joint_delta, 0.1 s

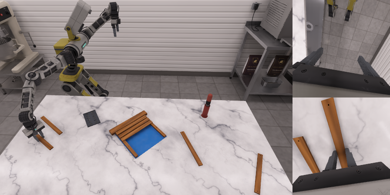R joints 96 121 -117 49 -78 72 -40, -23 -755 16, 0 0 -100, -54 -84 0, 26. L joints 125 22 -81 80 121 -115 68, 394 83 418, 0 0 -100, 0 100 0, 110. Torso joints 342. Base. Camera 743 -1434 987, -5 76 -65, 100 5 -1

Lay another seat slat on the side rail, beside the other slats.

R471507532520500511508496 L500501500500500500500500 B500500500
